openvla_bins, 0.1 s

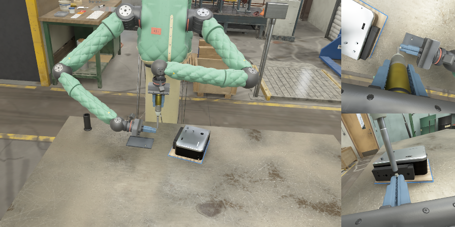R -94 96 1681, 98 18 5, -5 51 -86, 2. L -66 -49 1593, -5 86 51, -100 -7 2, 34. Base. Camera 1041, 5 -86 -51

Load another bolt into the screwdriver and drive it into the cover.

131 128 128 128 128 128 0 128 128 128 128 128 128 0 128 128 128
